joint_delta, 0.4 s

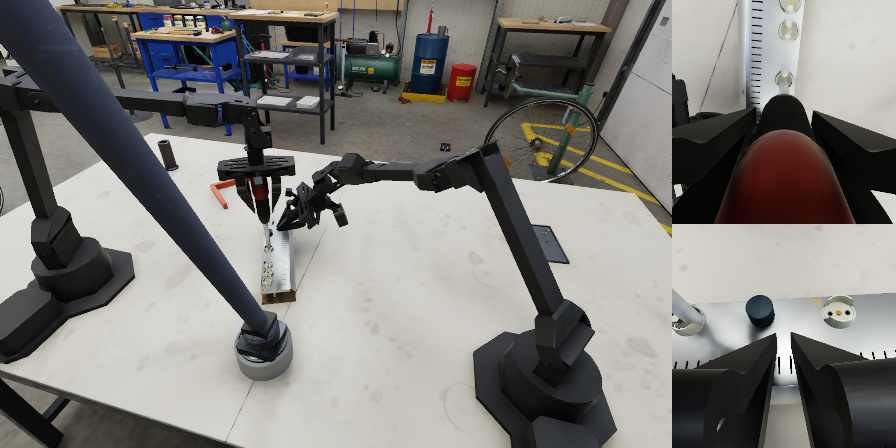R joints 55 42 71 50 52 95, 306 88 52, -27 65 -71, 92 38 0, 8. L joints 64 12 87 1 81 88, 237 93 158, -2 -1 -100, -41 91 0, 35. Camera -310 -211 571, 77 20 -60, 26 -97 1

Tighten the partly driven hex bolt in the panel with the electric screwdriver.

R500500500500500500499 L500497493500509501489
